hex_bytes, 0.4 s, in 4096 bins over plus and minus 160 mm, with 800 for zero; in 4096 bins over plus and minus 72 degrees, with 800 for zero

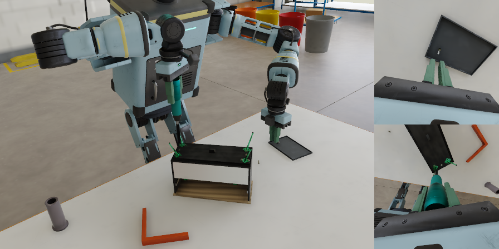R -65 390 902, -2 100 1, -48 0 -88, 36. L 302 679 1086, 0 100 0, 59 0 -80, 10. Base. Camera 716, -3 48 88, 100 7 0

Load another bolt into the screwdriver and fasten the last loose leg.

800800800800800800FFF800800800800800800E8B800800800
